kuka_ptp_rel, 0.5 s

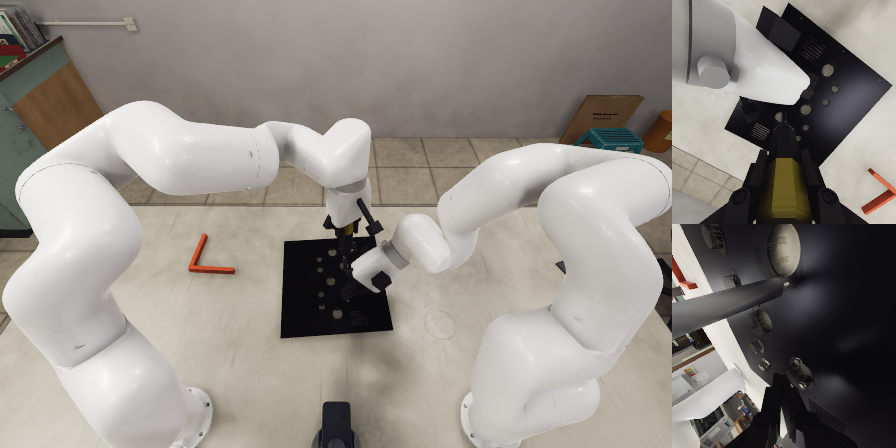R joints 9 16 18 141 72 46 -35, 351 -35 42, -26 70 -67, -14 -71 -69, 6. L joints 37 11 7 108 -1 61 81, 438 -24 201, 0 0 -100, -60 80 0, 33. Camera -82 0 806, 66 0 -75, 0 -100 0

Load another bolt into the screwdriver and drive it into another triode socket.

L: PTP_REL {A1 0.00, A2 0.31, A3 0.00, A4 0.48, A5 -0.05, A6 -0.78, A7 0.04}
L: GRIP(0.1)
